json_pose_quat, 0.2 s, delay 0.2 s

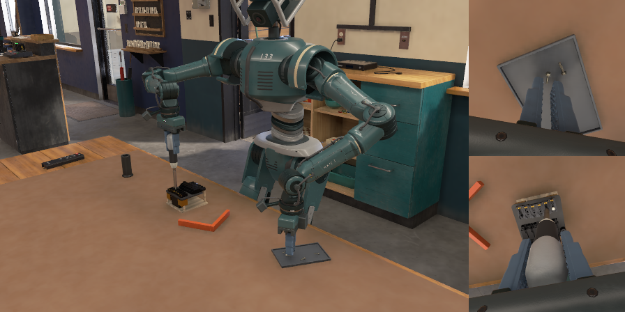R 412 -113 215, 0 0 -100, 2 -100 0, 34. L 364 420 29, 0 0 -100, -87 -49 0, 11. Base. Camera 1211 1233 722, -59 -74 -33, -77 63 -3
{"right": {"position": [0.412, -0.113, 0.215], "rotation": [0.001, -1.000, -0.012, 0.001], "gripper": 0.034}, "left": {"position": [0.364, 0.420, 0.029], "rotation": [0.001, 0.863, -0.506, 0.002], "gripper": 0.011}, "base": [0.000, 0.000, 0.000]}

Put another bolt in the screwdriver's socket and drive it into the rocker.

{"right": {"position": [0.413, -0.113, 0.208], "rotation": [0.001, -1.000, -0.012, -0.001], "gripper": 0.000}}
